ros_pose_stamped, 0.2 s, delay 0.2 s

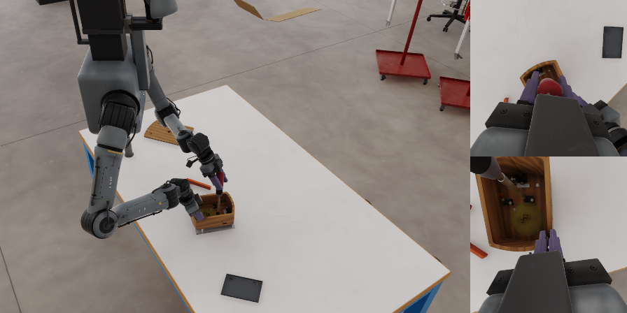R 297 -183 867, 36 11 -93, 29 -96 0, 8. L 392 -111 985, 44 -20 -88, -43 -90 -1, 39. Base. Camera 326 -1477 2277, 7 76 -64, 100 -7 3
right_pose: {position: {x: 0.2971, y: -0.1829, z: 0.8672}, orientation: {x: -0.971, y: -0.145, z: -0.188, w: 0.030}}
right_gripper: {position: 0.0078}
left_pose: {position: {x: 0.3922, y: -0.1113, z: 0.9851}, orientation: {x: 0.944, y: -0.218, z: 0.244, w: 0.050}}
left_gripper: {position: 0.0394}
base: {forward: 0.0000, left: 0.0000, turn_left: 0.000}

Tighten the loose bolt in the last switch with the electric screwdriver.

right_pose: {position: {x: 0.2966, y: -0.1828, z: 0.8622}, orientation: {x: -0.971, y: -0.144, z: -0.187, w: 0.030}}
right_gripper: {position: 0.0088}
left_pose: {position: {x: 0.3917, y: -0.1108, z: 0.9860}, orientation: {x: 0.944, y: -0.218, z: 0.243, w: 0.050}}
left_gripper: {position: 0.0003}
